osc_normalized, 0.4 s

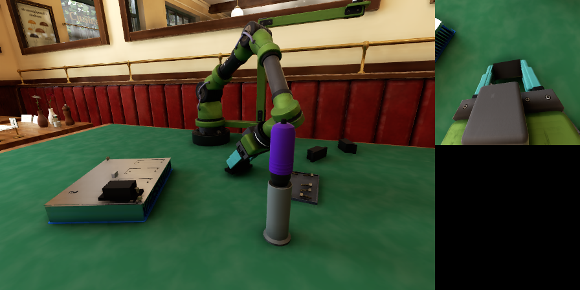R 265 222 38, -34 -62 -70, -88 48 0, 57. Camera 831 410 283, -86 -40 -31, -40 91 -4

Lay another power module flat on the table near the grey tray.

[-0.002, 0.005, -0.057, 0.000, 0.000, 0.000, 0.01]
